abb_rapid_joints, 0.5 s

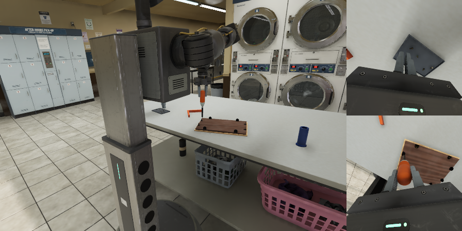R joints 101 -6 -111 78 -70 16 -55, 533 20 206, 0 1 -100, 77 -64 -1, 34. L joints 72 46 -89 69 -72 -3 124, 556 424 52, 1 -8 -100, -21 97 -8, 5. Torso joints 767. Base. Camera -520 -654 492, 70 63 -32, 66 -75 -5
T_ROB_R: MoveAbsJ [101.5,-5.7,-111.3,78.0,-69.6,15.7,-55.5], vmax, fine, tool0;
T_ROB_R: g_MoveTo 33.8;
T_ROB_L: MoveAbsJ [72.0,46.3,-89.4,69.3,-72.0,-3.0,123.9], vmax, fine, tool0;
T_ROB_L: g_MoveTo 5.4;
Set_torso [767.1];
Set_base [0.0,0.0,0.0];

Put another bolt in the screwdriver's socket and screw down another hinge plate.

T_ROB_R: MoveAbsJ [101.6,-5.7,-111.2,78.2,-69.7,15.8,-55.4], vmax, fine, tool0;
T_ROB_R: g_MoveTo 24.2;
T_ROB_L: MoveAbsJ [70.4,46.2,-85.6,60.2,-74.4,-6.7,145.1], vmax, fine, tool0;
T_ROB_L: g_MoveTo 7.7;
Set_base [0.1,0.0,0.0];
